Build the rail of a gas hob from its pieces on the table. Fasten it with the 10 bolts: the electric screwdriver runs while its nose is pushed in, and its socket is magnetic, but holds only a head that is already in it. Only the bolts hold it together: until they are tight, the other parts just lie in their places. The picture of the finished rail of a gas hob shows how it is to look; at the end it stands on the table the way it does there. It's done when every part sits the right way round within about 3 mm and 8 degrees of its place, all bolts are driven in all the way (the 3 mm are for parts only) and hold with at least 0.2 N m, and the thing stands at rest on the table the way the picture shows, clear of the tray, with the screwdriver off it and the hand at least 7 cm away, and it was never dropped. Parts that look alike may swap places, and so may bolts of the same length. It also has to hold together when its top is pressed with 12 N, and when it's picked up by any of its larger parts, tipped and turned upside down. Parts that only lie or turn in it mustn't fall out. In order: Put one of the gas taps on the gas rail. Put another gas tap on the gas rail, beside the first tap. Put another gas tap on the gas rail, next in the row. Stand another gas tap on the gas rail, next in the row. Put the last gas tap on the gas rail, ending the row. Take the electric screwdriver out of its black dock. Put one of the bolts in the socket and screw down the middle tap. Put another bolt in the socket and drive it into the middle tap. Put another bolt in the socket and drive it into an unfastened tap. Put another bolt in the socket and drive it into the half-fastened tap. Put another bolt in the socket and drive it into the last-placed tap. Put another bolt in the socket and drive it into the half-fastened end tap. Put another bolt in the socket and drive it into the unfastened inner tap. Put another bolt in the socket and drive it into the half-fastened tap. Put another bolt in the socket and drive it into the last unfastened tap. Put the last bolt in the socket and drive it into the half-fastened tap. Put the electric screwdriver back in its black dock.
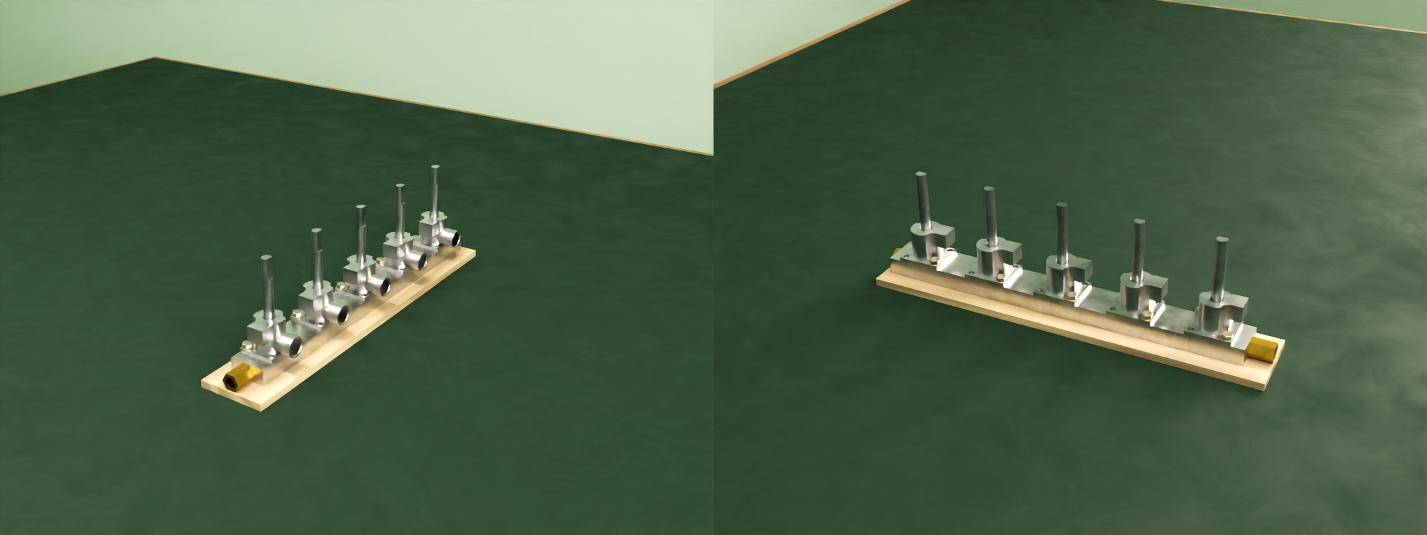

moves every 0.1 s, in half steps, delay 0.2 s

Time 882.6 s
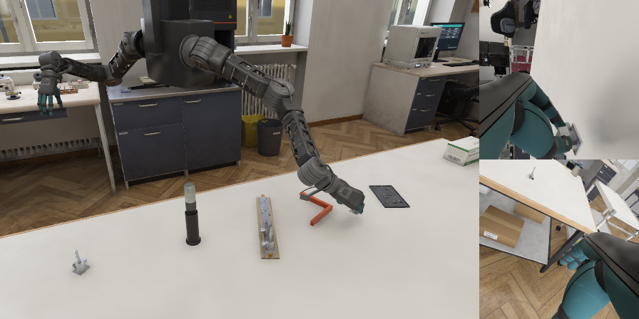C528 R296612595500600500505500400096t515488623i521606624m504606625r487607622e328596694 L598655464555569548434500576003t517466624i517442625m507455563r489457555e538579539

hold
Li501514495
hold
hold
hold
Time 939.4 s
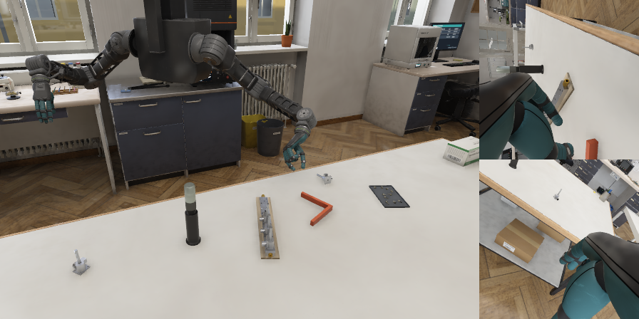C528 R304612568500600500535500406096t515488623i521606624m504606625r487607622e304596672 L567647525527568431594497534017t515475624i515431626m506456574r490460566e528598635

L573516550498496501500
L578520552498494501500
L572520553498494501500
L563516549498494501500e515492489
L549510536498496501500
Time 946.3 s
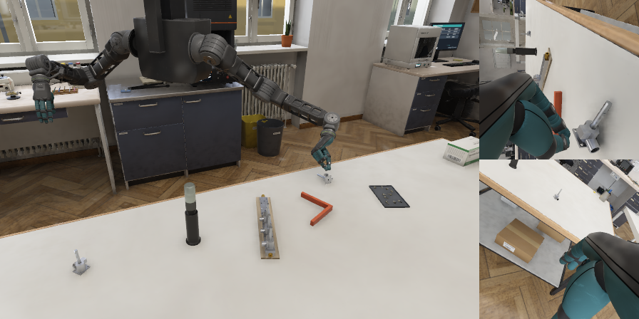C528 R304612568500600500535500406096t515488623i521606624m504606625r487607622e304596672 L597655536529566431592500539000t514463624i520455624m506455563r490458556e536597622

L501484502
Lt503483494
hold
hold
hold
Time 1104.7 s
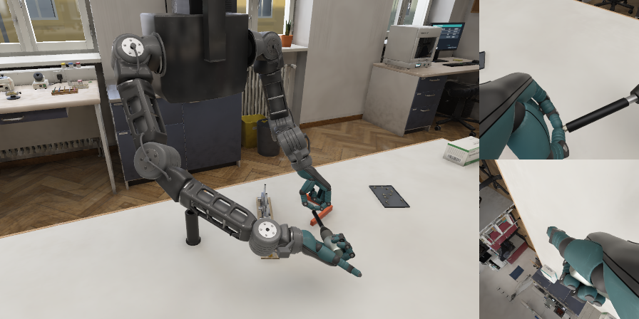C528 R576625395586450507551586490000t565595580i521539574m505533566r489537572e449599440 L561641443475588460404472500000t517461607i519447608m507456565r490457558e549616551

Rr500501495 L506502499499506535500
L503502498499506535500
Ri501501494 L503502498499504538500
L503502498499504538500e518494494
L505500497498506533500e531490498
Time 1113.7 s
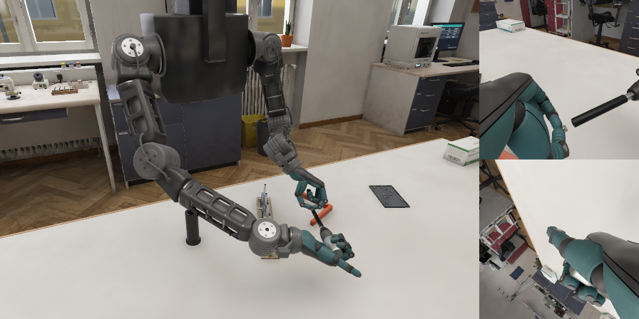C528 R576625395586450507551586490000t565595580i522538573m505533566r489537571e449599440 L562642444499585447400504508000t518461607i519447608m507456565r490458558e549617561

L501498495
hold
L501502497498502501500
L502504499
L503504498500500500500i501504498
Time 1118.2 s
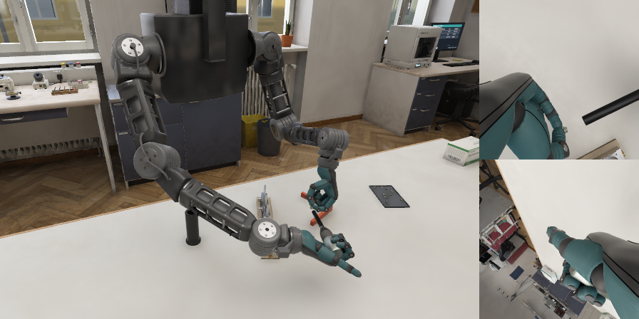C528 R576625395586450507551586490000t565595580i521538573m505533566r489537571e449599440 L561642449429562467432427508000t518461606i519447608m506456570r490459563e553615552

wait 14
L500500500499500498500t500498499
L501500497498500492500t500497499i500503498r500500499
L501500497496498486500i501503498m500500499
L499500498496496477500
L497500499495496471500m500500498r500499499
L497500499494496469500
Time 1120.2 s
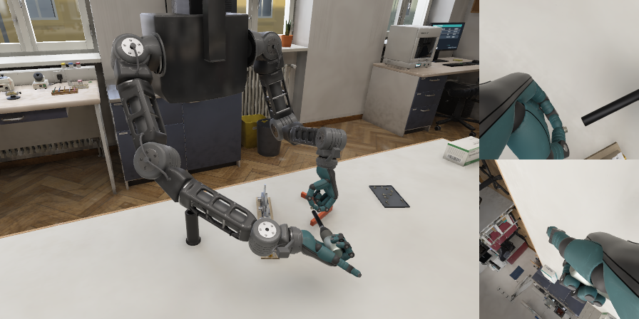C528 R576625395586450507551586490000t565595580i521538573m505533566r489537571e449599440 L561642448434567466427432509000t518461607i519447608m506457570r490459562e552616554

L497500499491496468500
L496502498493496467500
L495502499493496467500
L494500497493498467500
L495502499493498467500
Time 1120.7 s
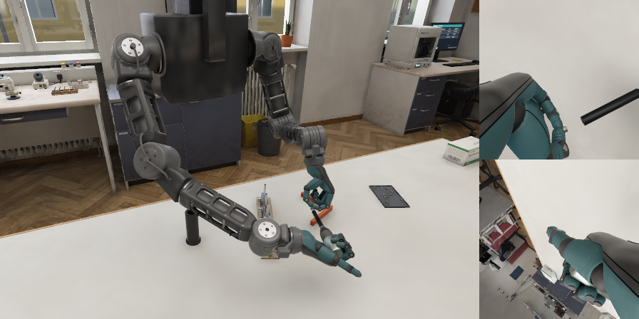C528 R576625395586450507551586490000t565595580i521538573m505533566r489537571e449599440 L562643447460582458409460509000t518461607i519448608m506456568r490458561e550616559

L496500498491496468500
L496502498492496470500
L496502498494496469500e498500508
L496502498494496469500
L498502497493496476500
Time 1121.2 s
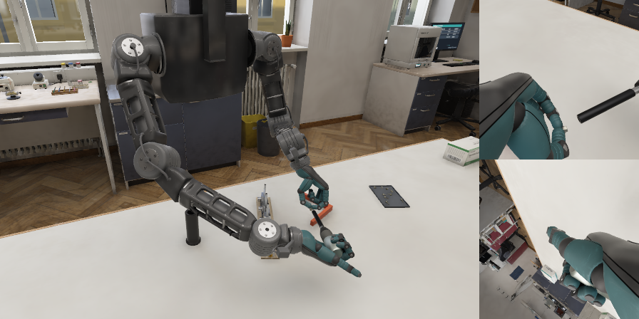C528 R576625395586450507551586490000t565595580i521538573m505533566r489537571e449599440 L561643447484586452401486509000t518461607i520448608m506456568r490458561e548616562

L495502496495498484500
L496502498498500492500
L500500500498500497500
L503500501
hold
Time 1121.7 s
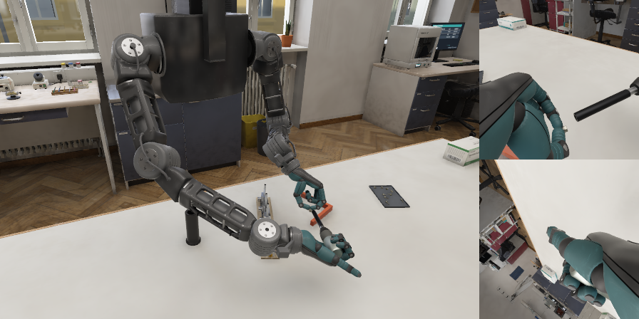C528 R576625395586450507551586490000t565595580i521538573m505533566r489537571e449599440 L561644446499585448400503507000t518461607i520448608m506457568r490458561e547617563

hold
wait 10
Lt501498499
hold
hold
hold
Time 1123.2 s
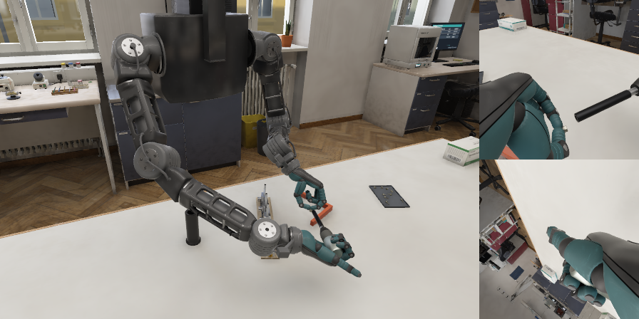C528 R576625395586450507551586490000t565595580i521538573m505533566r489537571e449599440 L561644446499585448400504507000t518461607i520448608m506457568r490458561e547617563

hold
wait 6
Lt500496498i500503498r500500499
L501496497i500504498m500499499r500500498
L500490496497500499500m500499498
L499486491493502500500m500500497r500499498
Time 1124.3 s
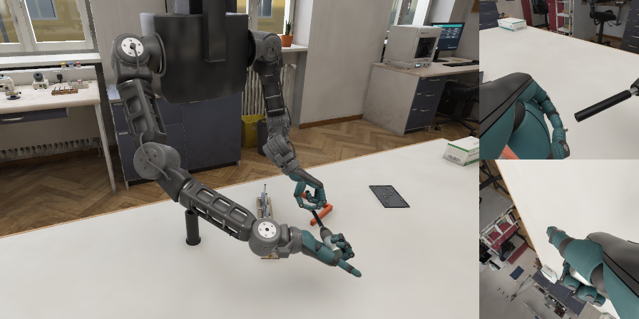C528 R576625395586450507551586490000t565595580i521538573m505533566r489537571e449599440 L561644446499585448400504507000t518461607i519448608m506456568r490458561e547617563

L498484489493502500500m500500498
L500488488496502500500m500500498
L502492487r500500499
L503498489497500499500
L500500493
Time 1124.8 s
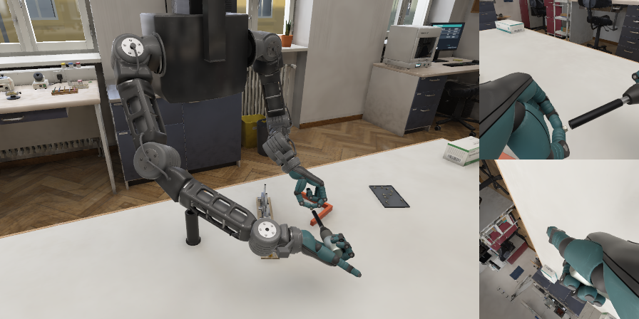C528 R576625395586450507551586490000t565595580i521538573m505533566r489537571e449599440 L561640443499583444400504508000t518461607i519448608m506456565r490457558e548617562

L501502497
L503502498
L505502497
L503502498
L502502499503498501500
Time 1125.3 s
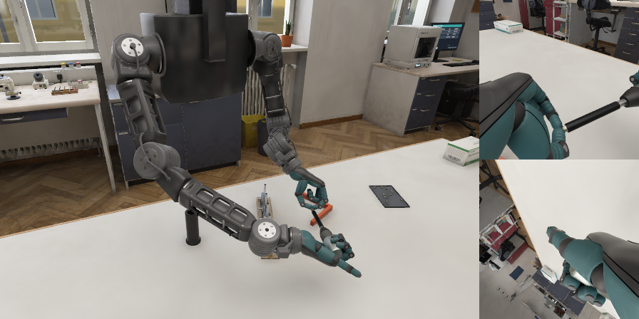C528 R576625395586450507551586489000t565595580i522538573m505533566r489537571e449599440 L562641442499583444400504508000t518461607i519448608m506456564r490458557e548617562

L502502499507496500500
L501498497514492501500
L498496497520488502500e492504454
L497494495524486505500e503500445
L497492495524486505500e514494444
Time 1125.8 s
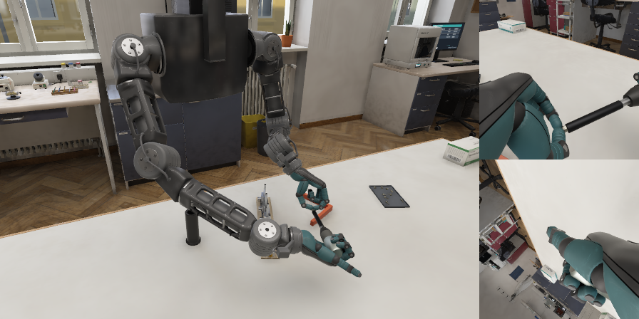C528 R576625395586450507551586489000t565595580i522538573m505533566r489537571e449599440 L562641443501587450400503504000t518461607i519448608m506456564r490458557e546617556

Rr500501495 L500492496515494514500
L501496497505502529500
Rm500502494 L503498498500504537500
Ri500501494 L505500497499506538500e506498499
L504500495499506538500e521496500
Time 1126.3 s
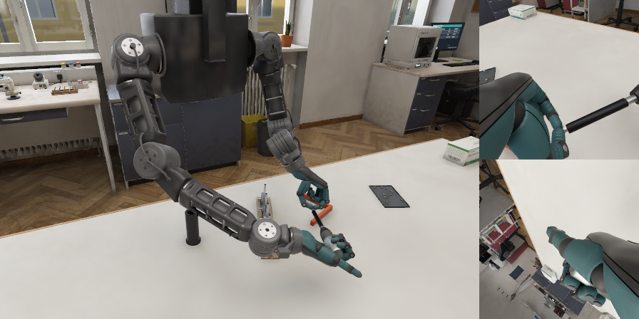C528 R576624395586450508551586490000t566595580i522538573m505533566r489537571e449599440 L561640443486591462401484498000t517461607i519448608m506456564r490458557e547617549

L505498497499506538500
L506500499499506538500e521494500
L503500498497506539500
Rr500501495 L505500497499506538500
Ri501501493 L505500497499506538500e507498492
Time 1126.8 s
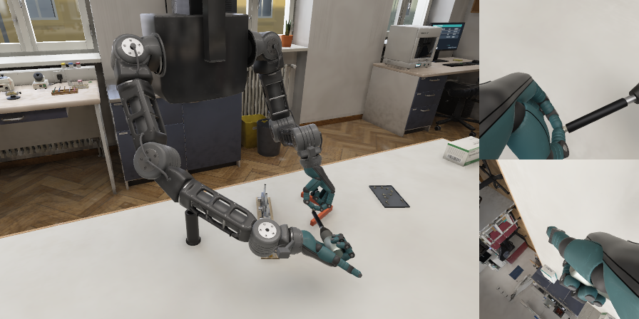C528 R576624394586450508551586489000t566595580i521538573m505533566r489537571e449599440 L561640442454580462413452504000t517461607i519448608m506456564r490458557e552615549

L505502497499506538500
Rm500502494 L503502498498504536500
L501500497498504524500
hold
hold
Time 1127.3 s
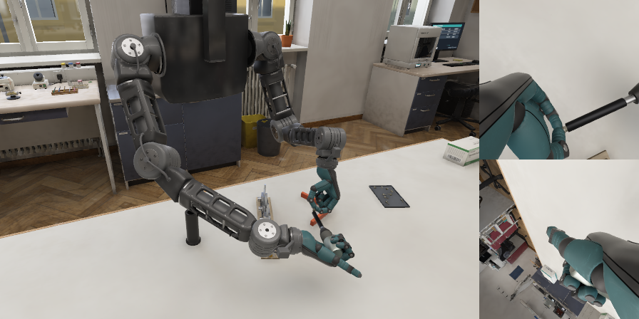C528 R576624394586450508551585489000t566595580i522537572m505532565r489537571e449599440 L561640442431563464431428507000t518461607i519448608m506456564r490458557e552615547

Rm500502494r500501495
hold
hold
Li501503498
Lm500500501
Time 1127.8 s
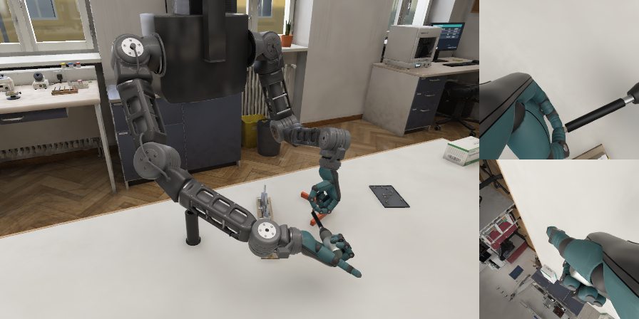C528 R576625395586450508551585489000t566595580i522537572m505532565r489537571e449599440 L561639442430562464432427508000t518461607i519448608m506456564r490458557e552615547

L500502500t501497498i501502499m500500502r500501501
Rr500501495 L500502504i500502499r500501502
L500504512i500501499m500500503r500501503
L499504522t500498499
L500504528m500501503r500500502
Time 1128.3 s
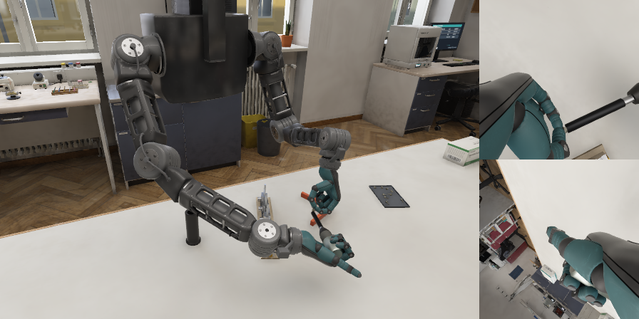C528 R576625395586450508551585489000t566595580i522537572m505532565r489536571e449599440 L561640443430562464432427508000t518461607i519448608m506456566r490459559e552615548

Rm500502493 L500504523
L498502517i500501500r500500502
Lm500500501
hold
hold
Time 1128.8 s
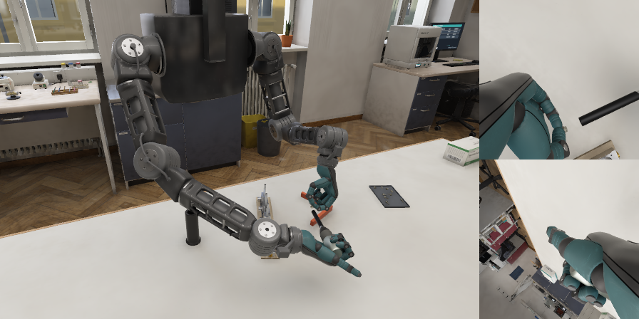C528 R576625395586450507551586490000t566595580i522537572m505532565r489536571e449599440 L561640448430562464432427508000t518461607i519447608m506457570r490459562e551616553

Lm500500501
hold
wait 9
Li500502499
hold
hold
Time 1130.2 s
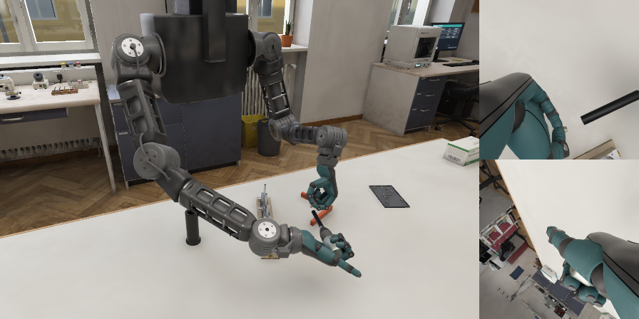C528 R576625395586450507551586490000t566595580i522537572m505532565r489536571e449599440 L561640448430562464432427508000t518461607i519447608m507457571r490459563e551616553

hold
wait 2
L500502500499498498500t500498499
L500502500498498492500t500497499i500503499m500500499r500500499
L497502499497498483500
L499502498497498474500m500499498
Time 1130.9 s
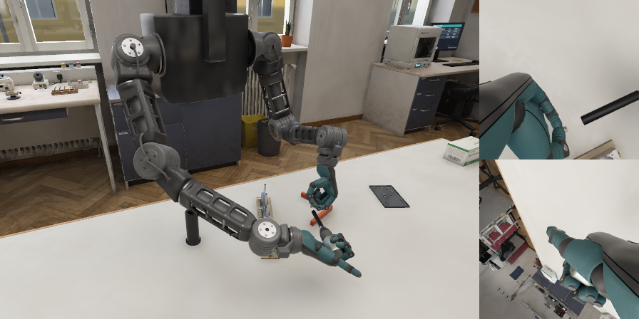C528 R576625395586450507551586490000t566595580i522537572m505532565r489536571e449599440 L561641448432563463430429508000t518461607i519447608m507457571r490459562e551616554

L499502498495498471500r500500499
L498500497494496469500i501503498
L496502498494496469500
L496502498493498467500
L496502498493498467500
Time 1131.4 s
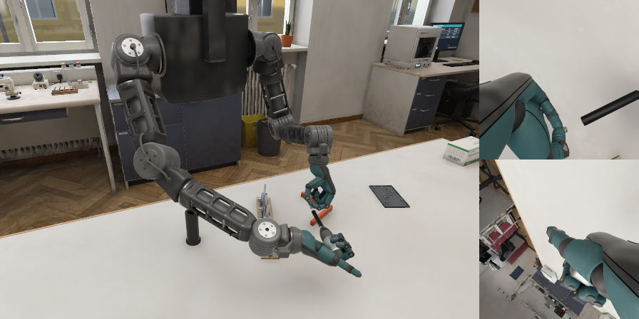C528 R576625395586450507551586490000t566595580i522537572m505532565r489536571e449599440 L561642448449576459415448509000t518461607i519448608m507456569r490459561e550616558

L498502497495496468500
L498504497495496468500
L497504495493496467500
L495504496493496467500e499500510
L496504498494496469500
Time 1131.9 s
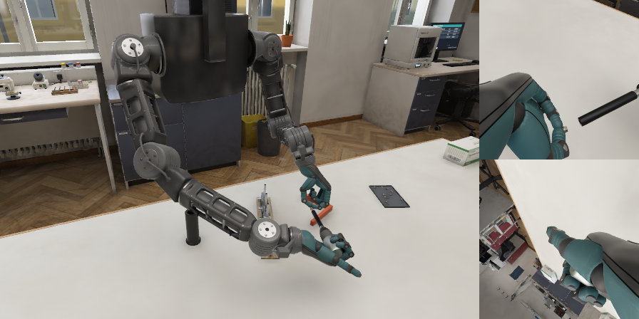C528 R576625395586450507551586490000t566595580i522537572m505532565r489536571e449599440 L562643447478585453403479509000t518461607i520448608m507456569r490459561e548617562

L496502498495498471500
L496502498496498477500
L499502498496498486500
L500502500499500494500
hold
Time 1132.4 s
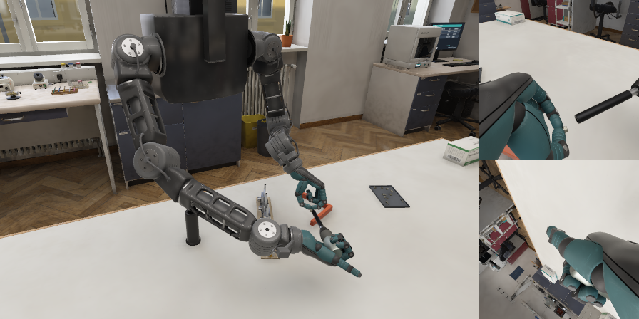C528 R576625395586450507551586490000t566595580i522537572m505532565r489536571e449599440 L561643446498586449400502507000t518461607i520448608m507456569r490459561e547617563

hold
hold
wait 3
Li500502499
Lt501497498
hold
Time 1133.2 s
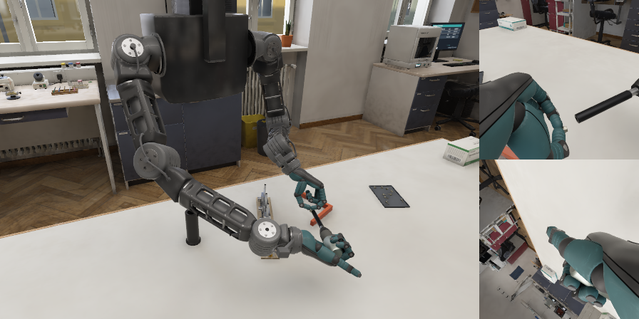C528 R576625395586450507551586490000t566595580i522537572m505532565r489536571e449599440 L561644446499586449400503507000t518461607i519448608m507456569r490459561e547617563

hold
hold
Lt500497498
hold
hold
hold
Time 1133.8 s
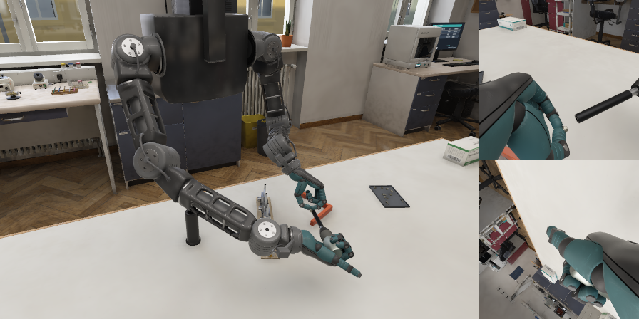C528 R576625395586450507551586490000t566595580i522537572m505532565r489536571e449599440 L561644446499586449400503507000t518461607i519448608m507456569r490459561e547617563

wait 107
L505502501
L514504504504498500500
L529512506512496500500
L545520506516496500500t499497498
L562526511522494501500
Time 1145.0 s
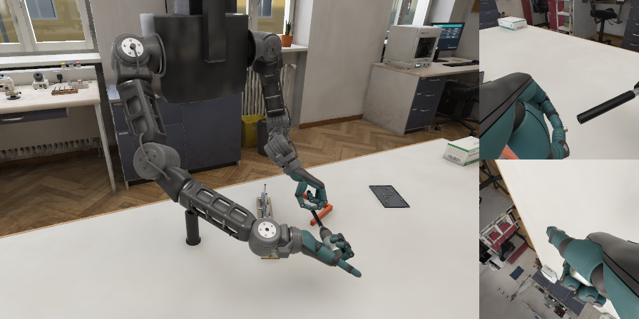C528 R576625395586450507551586490000t566595580i522537572m505532565r489536571e449599440 L563644447499587451400503506000t518461607i519448608m507456569r490459561e548617562

L575532517529492502500e530492476
L583536519532492503500t500497498
L587538519533492502500
L584538518533490502500
L582538517531490501500
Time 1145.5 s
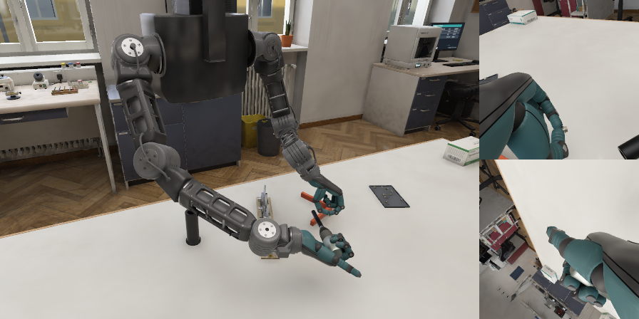C528 R576625395586450507551586490000t566595580i522537572m505532565r489536570e449599440 L582653452500596473400500500000t517461607i519448608m507456569r490459561e555615556

L574536515526492501500t501497498
L560534512522494501500
L541532507516496500500e519490473
L521530504509498499500
L508526502504498500500
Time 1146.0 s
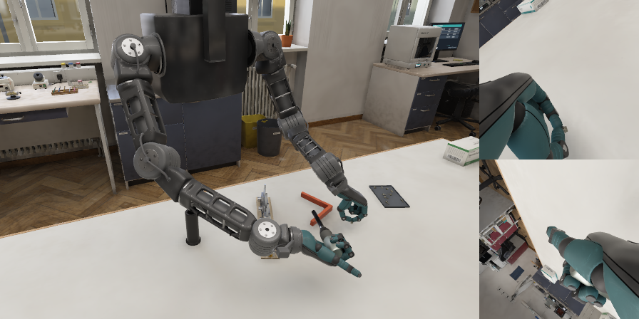C528 R576625395586450507551586490000t566595580i522537572m505532565r489536570e449599440 L602664457500600498400500493000t517461607i519448608m507456569r490459561e561612546

L501524502
L500516500
L501510502
L501506502
hold
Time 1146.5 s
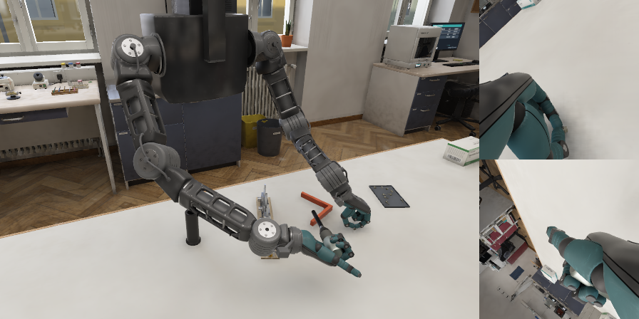C528 R576625395586450507551586490000t566595580i522537572m505532565r489536570e449599440 L603669457500600501400500492000t517461607i519448608m507456569r490459561e561612545

hold
hold
hold
hold
hold
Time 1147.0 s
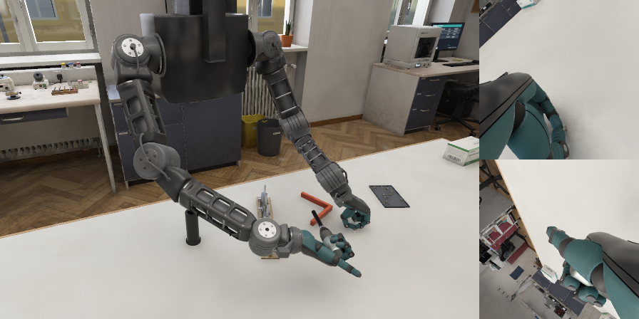C528 R576625395586450507551586490000t566595580i522537572m505532565r489536570e449599440 L603670458500600500400500492000t517461607i519448608m507456569r490459561e560612545

Lt500498499i500501499
Lt500499500i500501500
Lt500502500i500498500
Lt500505500i500496500
Lt500508501i499490500m500500501r500500501
Lt500505500i499492500m500500502r500501503
Lm500501504r500501504
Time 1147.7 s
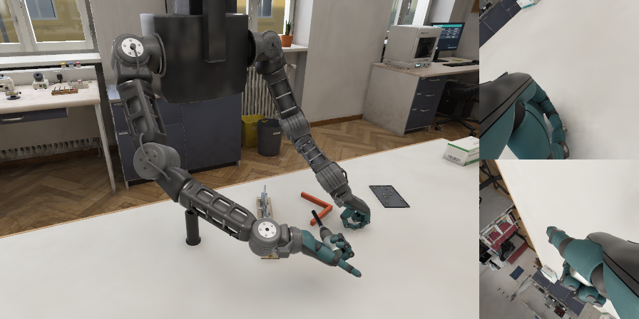C528 R576625395586450507551586490000t566595580i522537572m505532565r489536570e449599440 L603670458500600500400500492000t517464607i519445608m507456569r490459561e560612545

Li499499500m500500504
L502496499r500500502
L503492501
L503486505t500499499i500501499
L502480515t500497499i500502499m500500499r500500499
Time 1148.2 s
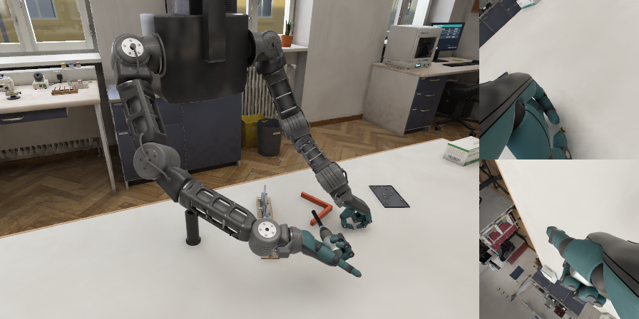C528 R576625395586450507551586490000t566595580i522537572m505532565r489536570e449599440 L603670458500600500400500492006t517468607i518438608m507456573r490460565e561612545

L500480523m500500497r500500497
L497484523
L497490515i500501500m500500497r500500497
L500496507m500500498r500499498
Li500501500
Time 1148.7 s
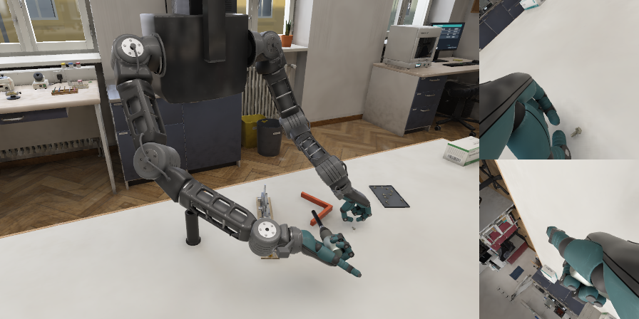C528 R576625395586450507551586490000t566595580i522537572m505532565r489536570e449599440 L603665462500600500400500492002t517465606i518440607m507456570r490460562e561612551

Lt500499500m500500499
Li500501500r500500499
Li500501500
Li500501500
Lt500501501i500500501m499500503r500501505
hold
Lm500500502
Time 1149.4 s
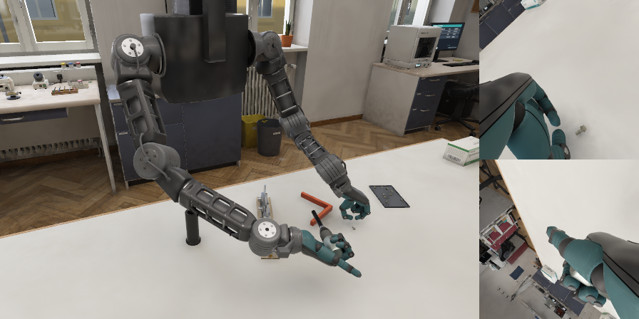C528 R576625395586450507551586490000t566595580i522537572m505532565r489536570e449599440 L603665463500600500400500492000t517464606i518442607m507456569r490459561e561612551

Lm500500502r500500502
Lm500500502
Lm500500502
Lm500500502
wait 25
L498500501
R502500499503498501500 L497500502
R502500499503496501500 L495500503
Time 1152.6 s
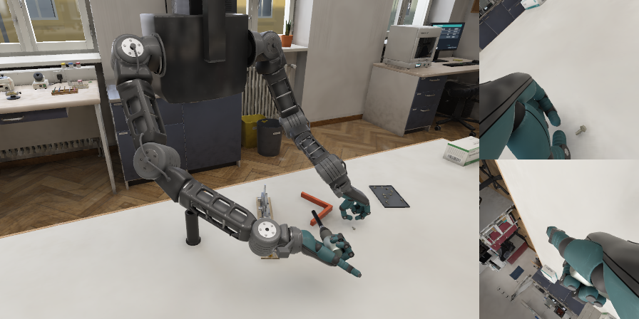C528 R576625395586450507551586490000t566595580i522537572m505532565r489536570e449599440 L603665463500600500400500492001t517465607i518441608m506456574r490460566e561612551

hold
hold
R500498500501500502500
hold
hold
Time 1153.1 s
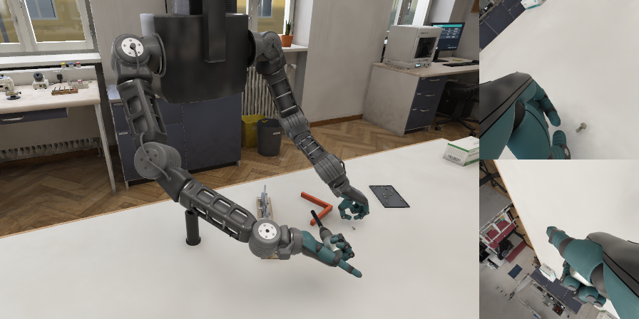C528 R576625395586450508551586491000t566595580i522537572m505532565r489536570e450598440 L602665463500600500400500492001t517465607i518441608m506456574r490460566e561612551

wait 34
L499500498
L499504491500502500500
L500510484
L501518478
L503522477
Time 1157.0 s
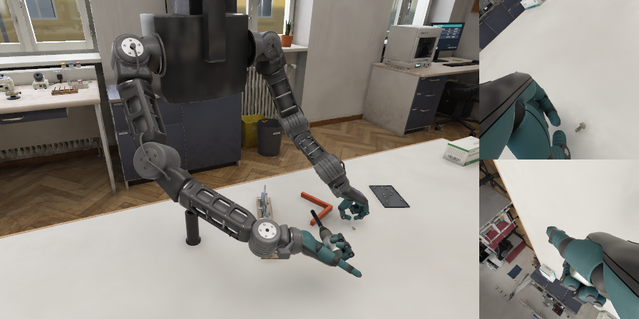C528 R576625395586450508551586491000t566595580i522537572m505532565r489536570e449598440 L602666462500600500400500493001t517465607i518441608m506456574r490460566e561612550

L503522485
L501520495
L500514500
L500508500
L500506500
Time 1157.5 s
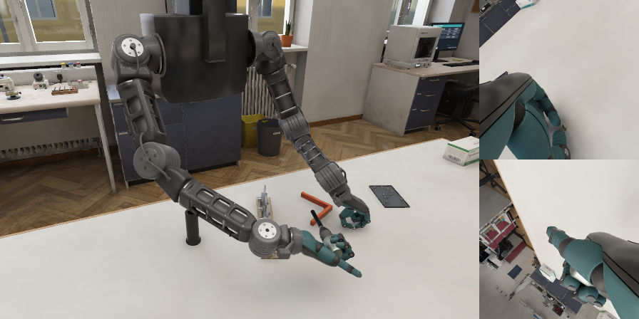C528 R576625395586450508551586491000t566595580i522537572m505532565r489536570e449598440 L603671458500600501400500493001t517465607i518441608m506456574r490460566e560612546

hold
Lt500496500i500504501
hold
Li500505500
Lt501497500i501505500
Lt501497500
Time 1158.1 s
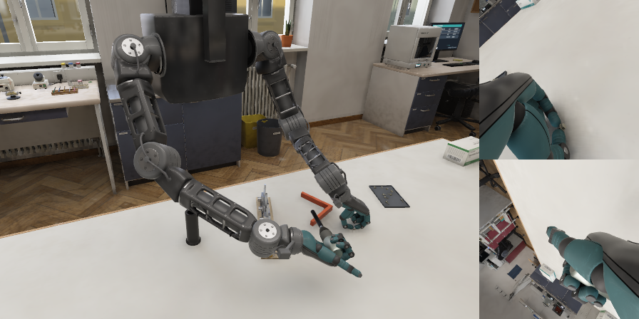C528 R576625395586450508551586491000t566595580i522537572m505532565r489536570e449598440 L603671458501600500400501493000t517462607i519444608m506456574r490460566e560612546

Lt500501500i500500501
Lt501494496i501506496m500500499r500500498
L496506500501502502500t502487491i503512491m500500497r500500497
Lt503483488i504516488
Lt502485490i503515489m500500497r500500497
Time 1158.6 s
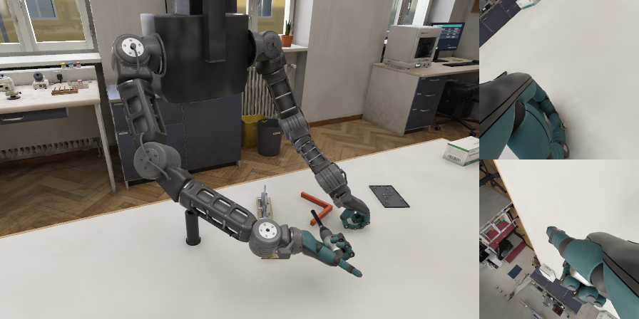C528 R576625395586450508551586491000t566595580i522537572m505532565r489536570e449598440 L603671458501600500400501493000t518460605i519446607m506456573r490460564e560612546

L498502501t501489494i502512493m500500497r500500497
L498498501t501493497i502509496m500500497
L498490501t500496499i500506498m500500497r500500497
L498482501t501497499i500505498m500500497
L500474500i500504497m500500497r500499497
